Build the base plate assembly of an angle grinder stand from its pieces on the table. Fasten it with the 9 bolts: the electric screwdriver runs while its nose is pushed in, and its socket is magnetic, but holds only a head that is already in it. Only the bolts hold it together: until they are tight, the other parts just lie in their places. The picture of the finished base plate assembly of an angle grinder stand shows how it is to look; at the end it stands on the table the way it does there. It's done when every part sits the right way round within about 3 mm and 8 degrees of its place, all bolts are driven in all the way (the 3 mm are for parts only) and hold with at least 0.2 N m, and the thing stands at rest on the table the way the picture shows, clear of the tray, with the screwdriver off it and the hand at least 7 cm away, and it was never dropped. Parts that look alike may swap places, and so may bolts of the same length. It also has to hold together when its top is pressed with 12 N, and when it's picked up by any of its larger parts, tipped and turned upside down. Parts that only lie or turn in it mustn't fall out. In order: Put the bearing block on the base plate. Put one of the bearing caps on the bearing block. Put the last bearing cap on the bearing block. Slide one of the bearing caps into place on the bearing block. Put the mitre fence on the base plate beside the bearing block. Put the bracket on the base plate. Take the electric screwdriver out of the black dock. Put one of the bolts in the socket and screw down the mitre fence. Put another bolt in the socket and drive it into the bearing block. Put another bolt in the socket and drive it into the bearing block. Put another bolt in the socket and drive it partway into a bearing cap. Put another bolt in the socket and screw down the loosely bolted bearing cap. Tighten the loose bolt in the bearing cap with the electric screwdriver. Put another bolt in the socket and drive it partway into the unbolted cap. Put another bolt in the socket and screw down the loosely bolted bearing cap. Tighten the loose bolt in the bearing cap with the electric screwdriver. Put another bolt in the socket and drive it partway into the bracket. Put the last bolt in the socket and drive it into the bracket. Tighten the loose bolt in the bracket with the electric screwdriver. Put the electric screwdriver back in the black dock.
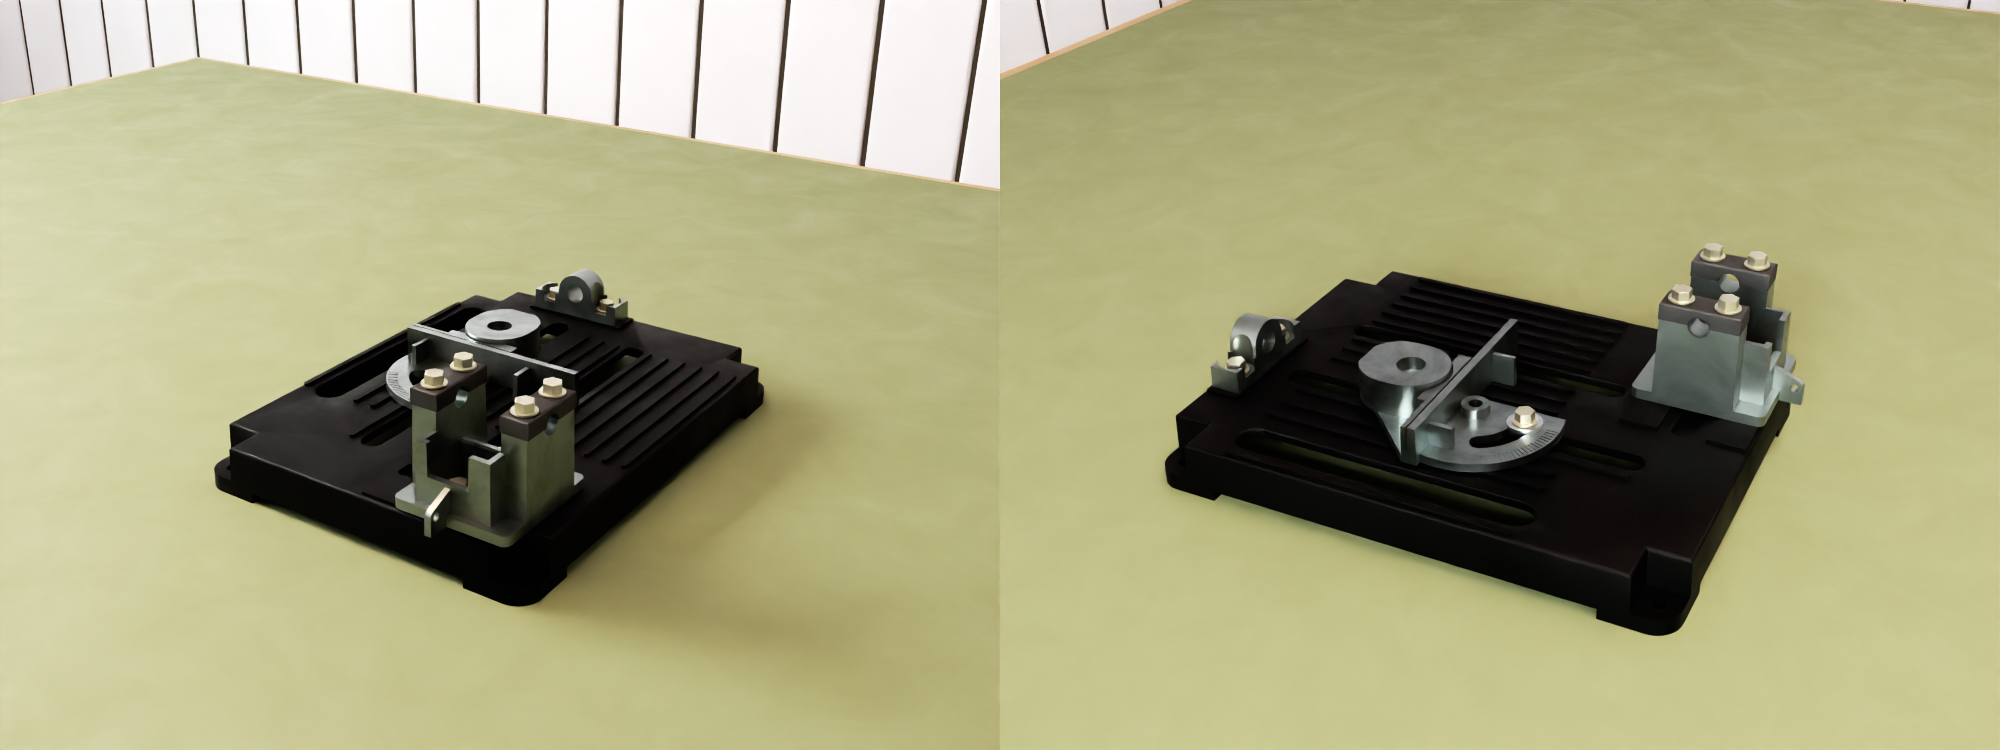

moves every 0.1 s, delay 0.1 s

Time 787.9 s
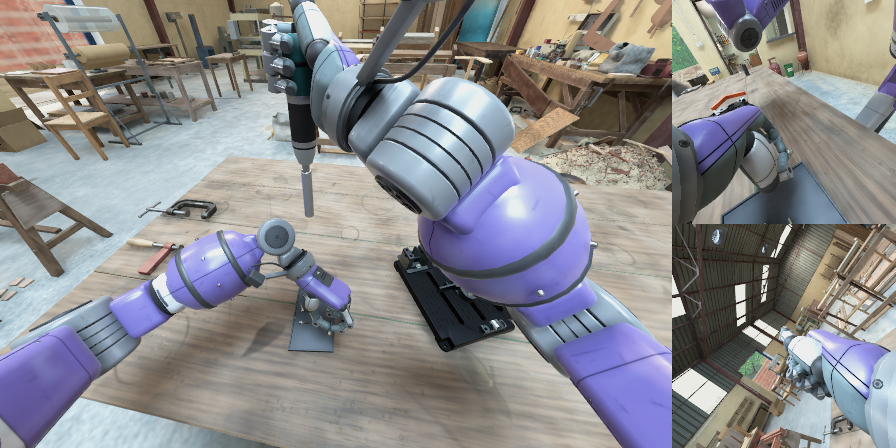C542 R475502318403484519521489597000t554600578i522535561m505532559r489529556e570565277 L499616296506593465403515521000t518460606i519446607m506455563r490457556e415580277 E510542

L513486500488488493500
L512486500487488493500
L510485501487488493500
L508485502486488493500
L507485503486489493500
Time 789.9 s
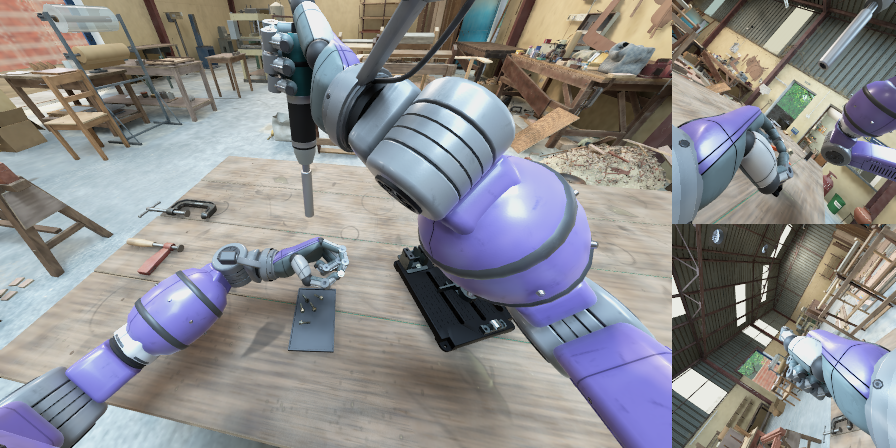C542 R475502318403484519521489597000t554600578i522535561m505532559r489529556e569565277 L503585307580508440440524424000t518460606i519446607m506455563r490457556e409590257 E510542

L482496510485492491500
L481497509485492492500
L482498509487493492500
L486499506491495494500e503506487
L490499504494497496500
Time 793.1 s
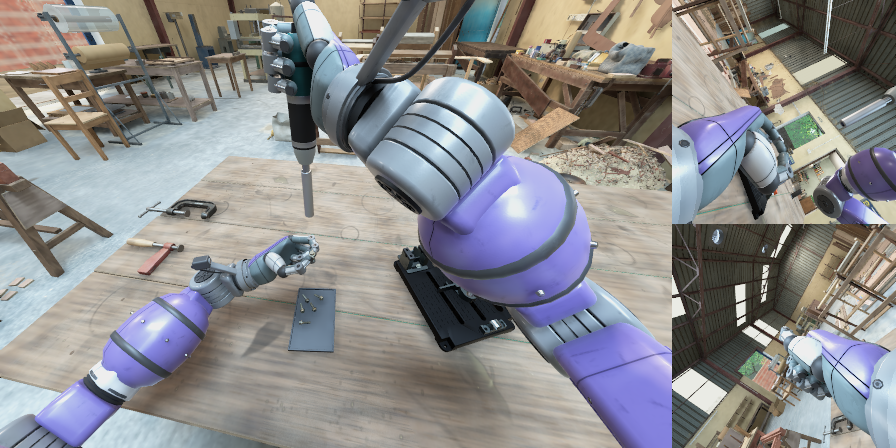C542 R475502318403484519521489597000t554600578i522535561m505532559r489529556e569565277 L491581314587475457457506410000t518460606i519446607m506455563r490457556e408593246 E510542

hold
hold
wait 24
L500499500
L500492500499502501500
L501482501499505503500
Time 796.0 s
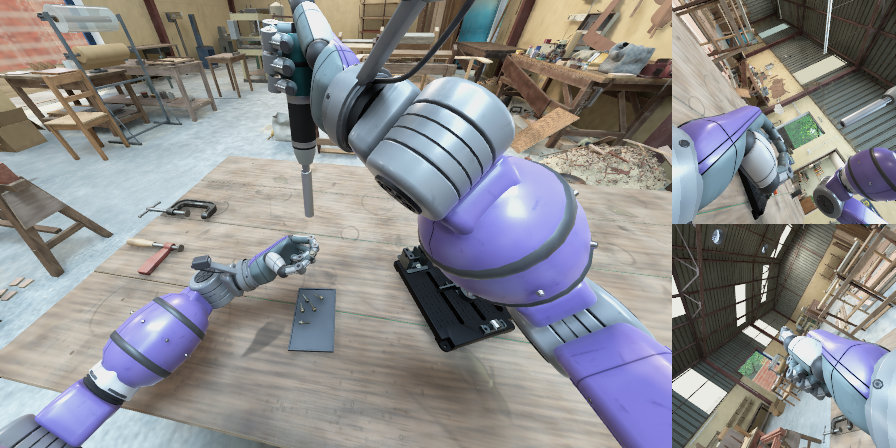C542 R475502318403484519521489597000t554600578i522535561m505532559r489529556e569565277 L491581314587475457457506410000t518460606i519446607m506455563r490457556e408593246 E510542

L501475501499508505500
L501473500498509506500
L500473500498508505500
L499476500498507505500
L499480501499506504500
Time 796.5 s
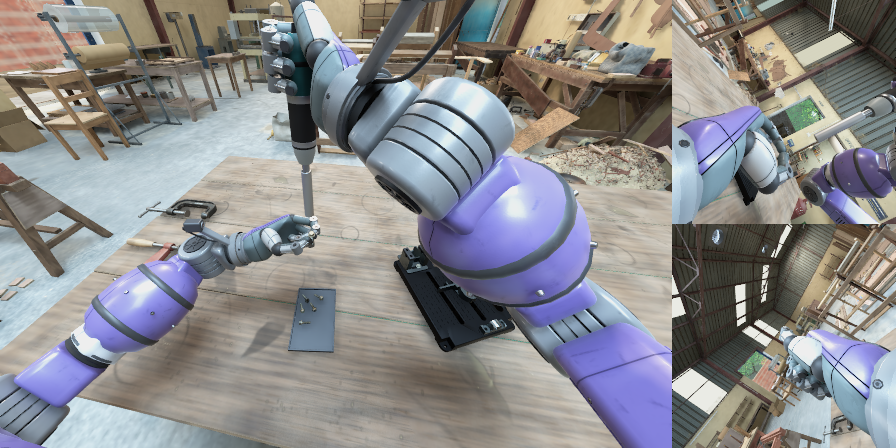C542 R475502318403484519521489597000t554600578i522535561m505532559r489529556e569565277 L491568314582481446445499417000t518460606i519446607m506455563r490457556e402585255 E510542

L500485501500504502500
L500488500
L500489499
L500493500
hold
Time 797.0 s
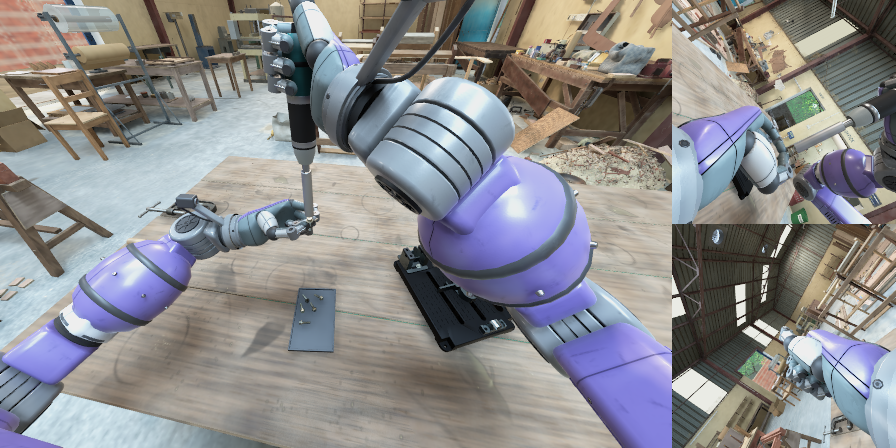C542 R475502318403484519521489597000t554600578i522535561m505532559r489529556e569565277 L491560314580483442441497420000t518460606i519446607m506455563r490457556e399580259 E510542

hold
L500500500
Lt500497498
hold
hold
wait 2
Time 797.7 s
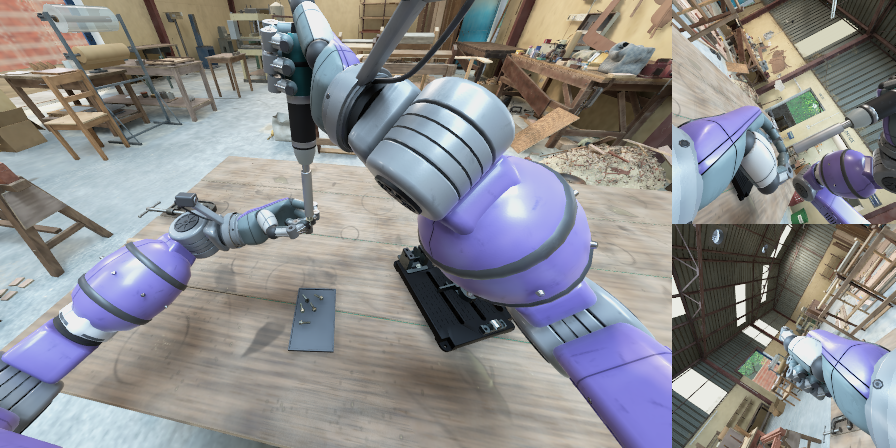C542 R475502318403484519521489597000t554600578i522535561m505532559r489529556e569565277 L491560314580483442441497420000t518460606i519446607m506455563r490457556e399580260 E510542

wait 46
L501499500500501499500
L501498499500502497500
L501498500
L500498500500500499500
L500498500500499500500
L500499499500498500500
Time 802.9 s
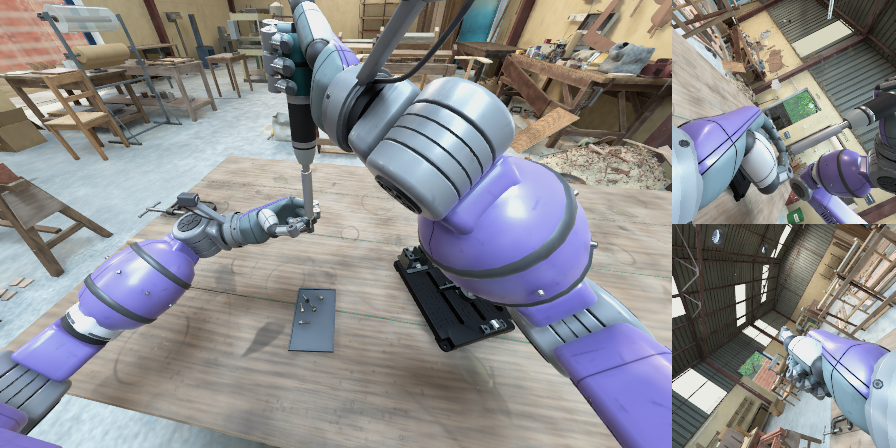C542 R475502318403484519521489597000t554600578i522535561m505532559r489529556e569565277 L491559314578481441439498420000t518460606i519446607m506455563r490457556e401581260 E510542

L500499500500497500500
hold
L500499500500498500500
L500499499500498500500
L500500499500498500500
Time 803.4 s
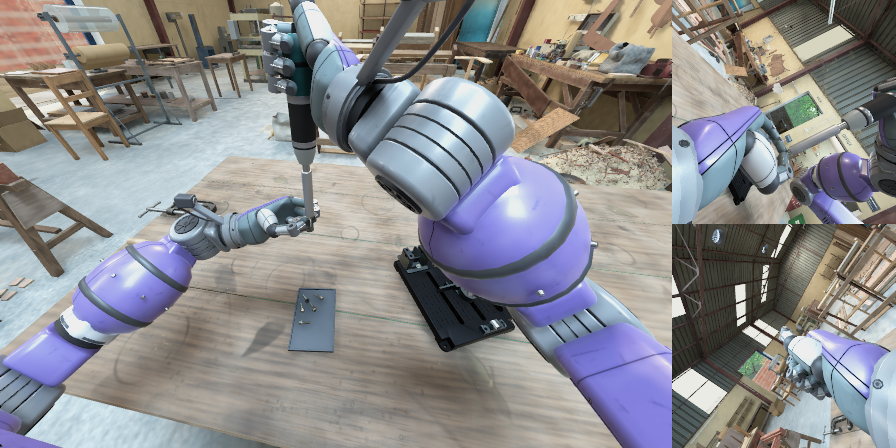C542 R475502318403484519521489597000t554600578i522535561m505532559r488529555e570565277 L492559314580481444443498418000t518460606i519446607m506455563r490457556e400581259 E510542

L500500500
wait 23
Lt500498499i500502499
Lt500499500i500501500
Lt500501500i500499500
Lt500502500i500498500
Lt500503500i500497500
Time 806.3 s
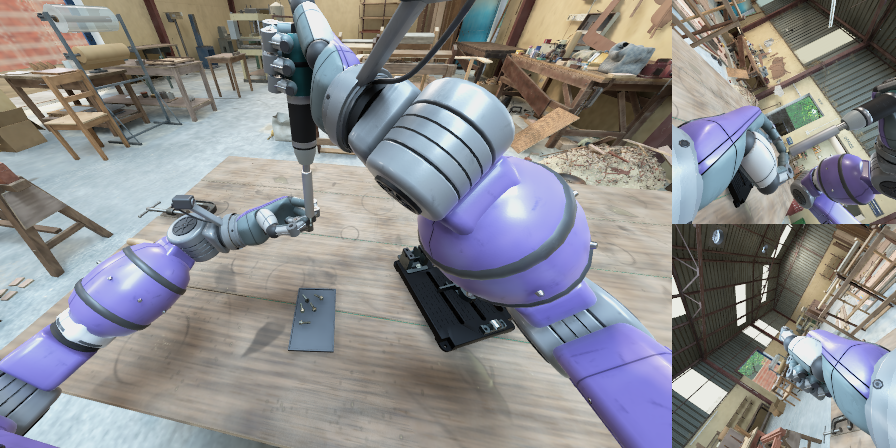C542 R475502318403484519521489597000t554600578i522535561m505532559r488529555e569565277 L492559314581481445444498417000t518461606i519445607m506455563r490457556e399581258 E510542

Lt500503500i500497500
Lt499505500i499495500m500501505r500502504
Lm500502507r500503506
Lm500501507r500502507
Lm500500506r500501505
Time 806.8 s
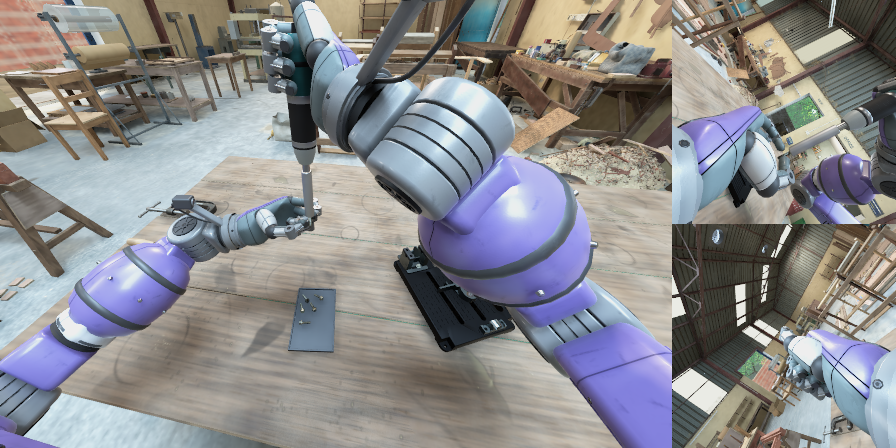C542 R475502318403484519521489597000t554600578i522535561m505532559r488529555e569565277 L492559314581481445444498417004t517467606i518439608m506457569r490460561e399581258 E510542

Lm500500502r500500503
Lm500500502r500500502
Lm500499502
hold
hold
hold
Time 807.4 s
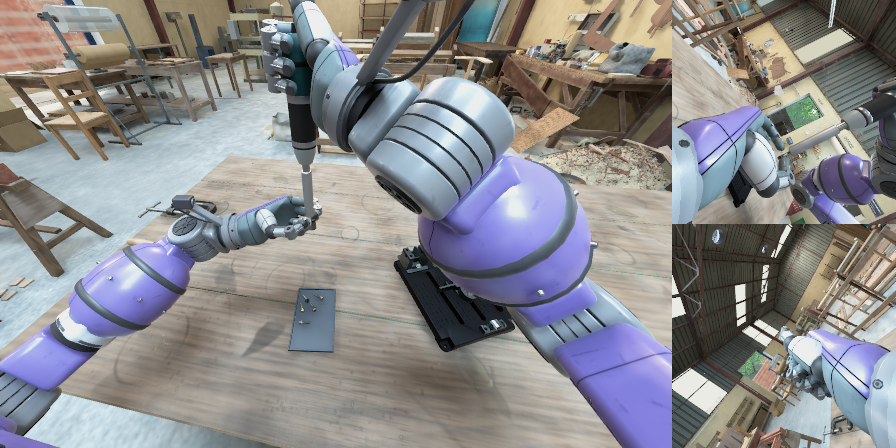C542 R475502318403484519521489597000t554600578i522535561m505532559r488529555e569565277 L492559314581481445444498417005t517467606i518439608m506456574r490460566e399581258 E510542

hold
hold
hold
hold
hold
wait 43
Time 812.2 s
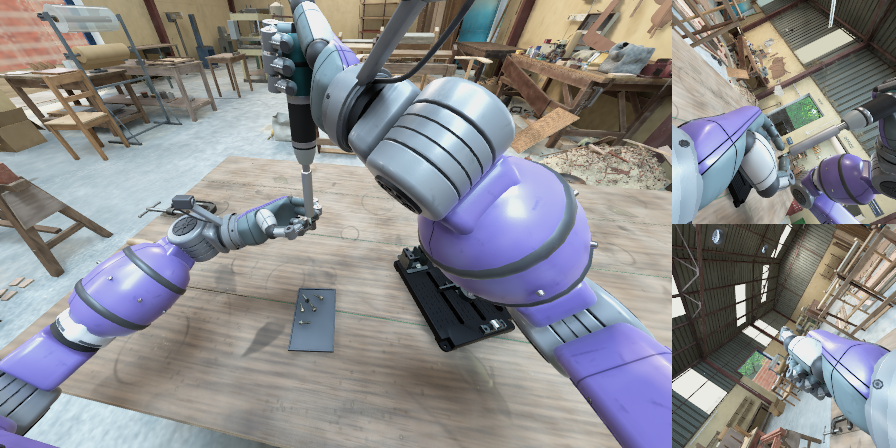C542 R475502318403484519521489597000t554600578i522535561m505532559r488529555e569565277 L492559314581481445444498417005t517467606i518439608m506456574r490460566e399581258 E510542

hold
hold
hold
hold
hold
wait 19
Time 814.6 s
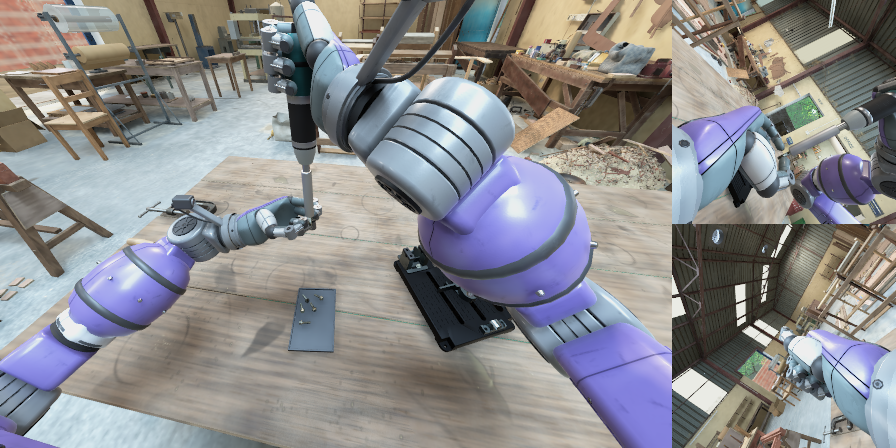C542 R475502318403484519521489597000t554600578i522535561m505532559r488529555e569565277 L492559314581481445444498417005t517467606i518439608m506456574r490460566e399581258 E510542

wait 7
R501499499
R507500495
R515500492
R521505497500501499500
R523511506500503499500
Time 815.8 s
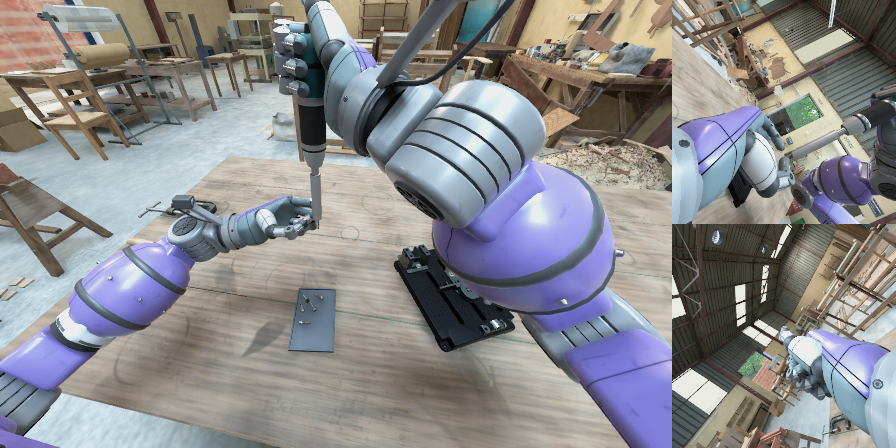C542 R480502316403484519521489597000t554600578i522535561m505532559r488529555e572566276 L492559314581481445444498417005t517467606i518439608m506456574r490460566e399581258 E510542

R526518518500505499500e522511482 L499499500502499503500
R529524526500506500500 L499498500503498506500
R533528531500507500500e522513477 L499498500504497507500
R534528532500507499500 L499498500504497508500
R534526532500508499500 L498497500505497509500
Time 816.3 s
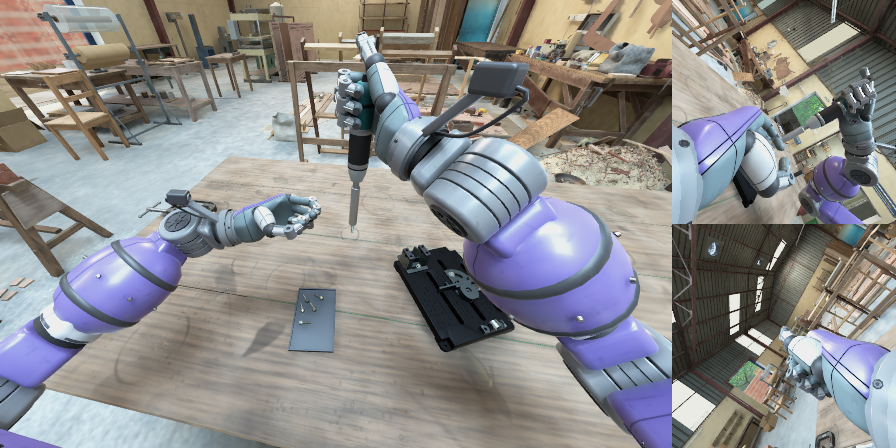C542 R495515328406484529531489594000t554600578i522535561m505532559r488529555e583572266 L491559314584490447447498415005t517467606i518439608m506456574r490460566e396578258 E510542

R534525531500508499500 L498497500505497510500
R535525531500509499500e510507485 L499497500504496510500
R537524532500510499500 L499497500504496509500
R537522532500510500500 L499498500504497509500
R539521533499510500500 L499497500505497509500
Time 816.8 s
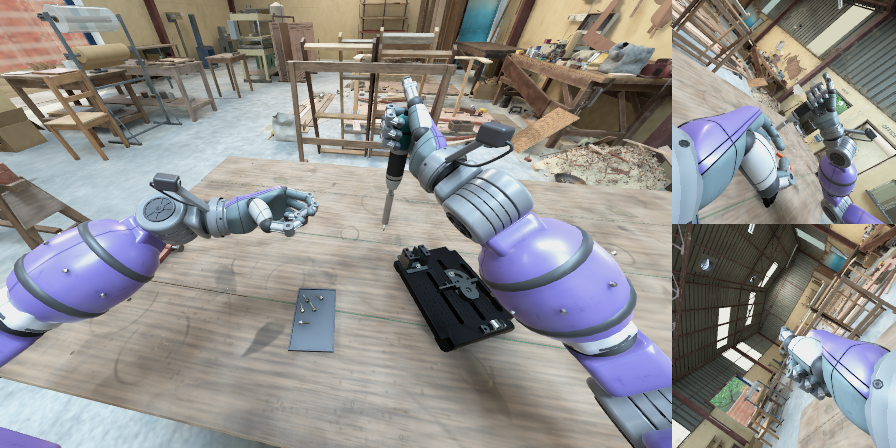C542 R514528345411485544545488588000t554600578i522535561m505532559r488529555e589577257 L491558314588509453453496412005t517467606i518439608m506456574r490460566e390568260 E510542

R540520531499512499500 L500497500505497509500
R542518527500514499500e498508494 L500498500505497510500
R542517517500515499500 L499498500504497510500
R543515506500517499500 L499497500504497509500e492478503
R534510491500517499500 L499497500505497509500
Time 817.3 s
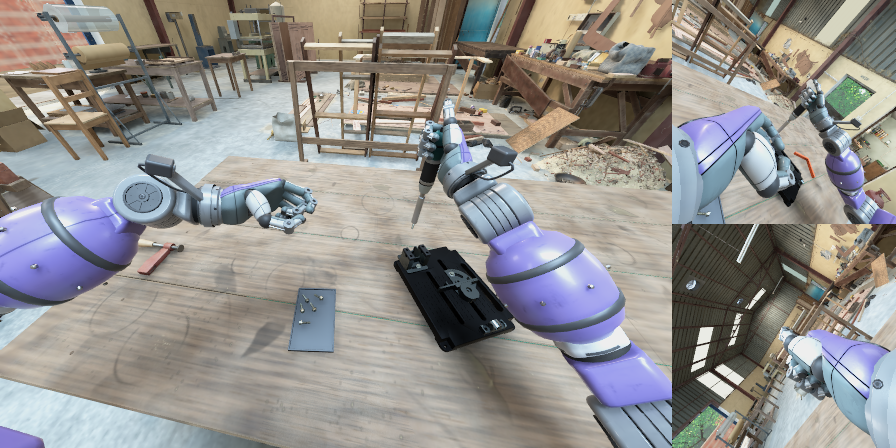C542 R538537363424486563565488575000t554600578i522535561m505532559r488529555e588580256 L490556318587529459458496409005t517467606i518439608m506456574r490460566e385557265 E510542

R524506479500514500500 L499498499505497509500
R514508480499510500500 L499498500504496509500
R507512487499506500500 L500497500504496509500
R501515495 L500497500505497510500
R499515498 L500498499505498510500
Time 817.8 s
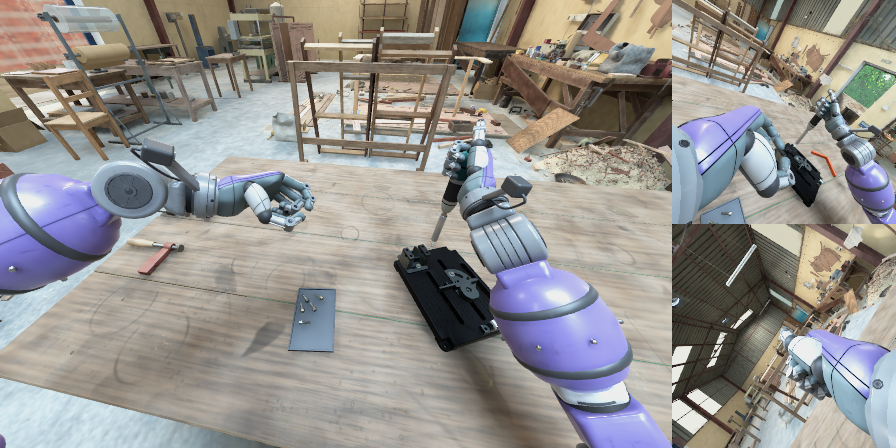C542 R548544352437486577578488562000t554600578i522535561m505532559r488529555e584591242 L490557315583546468465498406005t517467606i518439608m506456574r490460566e383549263 E510542

R499510499 L500498499504498508500
L500498500503497506500
L499499500502498504500
hold
hold
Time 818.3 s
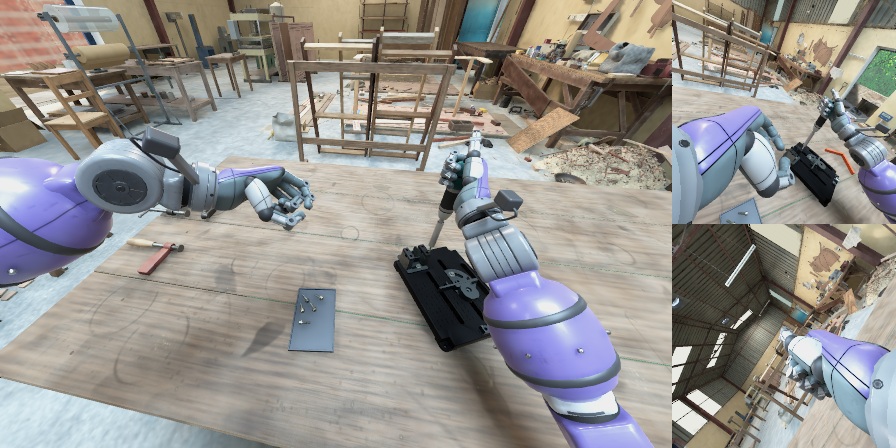C542 R548547355437486577578488562000t554600578i522535561m505532559r488529555e581593243 L490555319578557474469499405005t517467606i518439608m506456574r490460566e383546268 E510542

hold
hold
hold
hold
hold
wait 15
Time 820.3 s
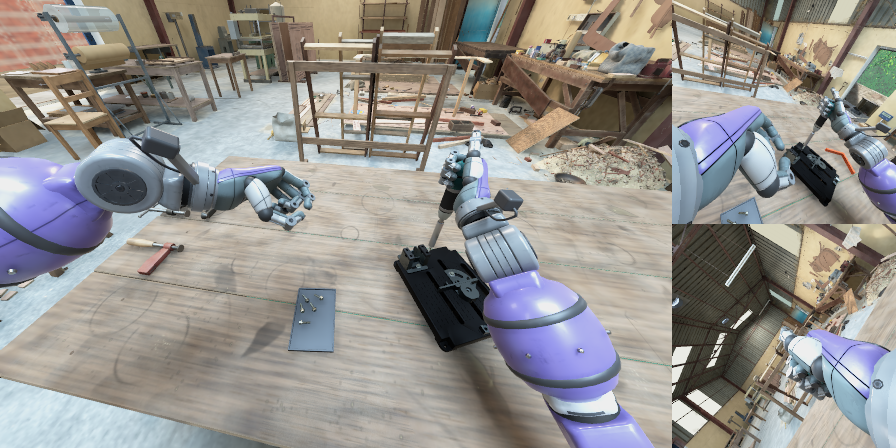C542 R548547355437486577578488562000t554600578i522535561m505532559r488529555e581593243 L490555319578557474469499405005t517467606i518439608m506456574r490460566e383546268 E510542

hold
hold
hold
hold
hold
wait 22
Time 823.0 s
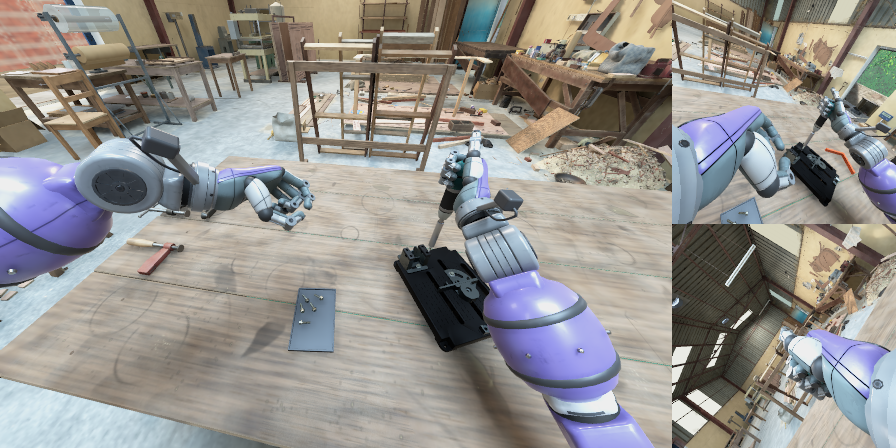C542 R548547355437486577578488562000t554600578i522535561m505532559r488529555e581593243 L490555319578557474469499405005t517467606i518439608m506456574r490460566e383546268 E510542

hold
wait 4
R500500501
R499503502
R499504503
hold
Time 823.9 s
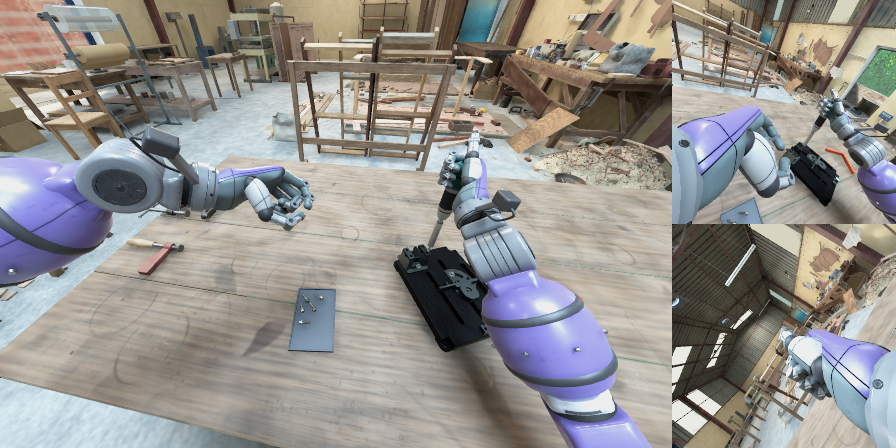C542 R548548356437486577578488562000t554600578i522535561m505532559r488529555e581593243 L490555319578557474469499405005t517467606i518439608m506456574r490460566e383546268 E510542

hold
hold
hold
hold
hold
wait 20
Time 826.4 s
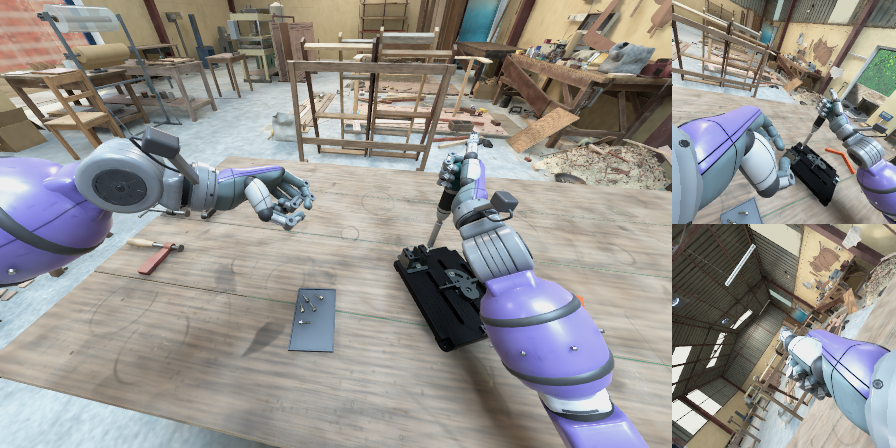C542 R548548356437486577578488562000t554600578i522535561m505532559r488529555e580593243 L490555319578557474469499405005t517467606i518439608m506456574r490460566e383546268 E510542

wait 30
R500500501
R500501501
R500502501
R500503500
R500503500
R500502500
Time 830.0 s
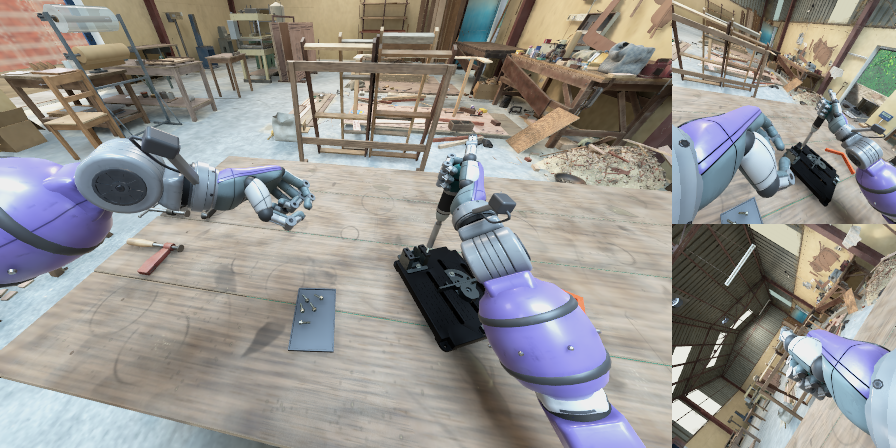C542 R548549357437486577578488562000t554600578i522535561m505532559r488529555e580594243 L490555319578557474469499405005t517467606i518439608m506456574r490460566e383546268 E510542

R500502500
R499503500e501500499
R499504501
R500504501
R501503500
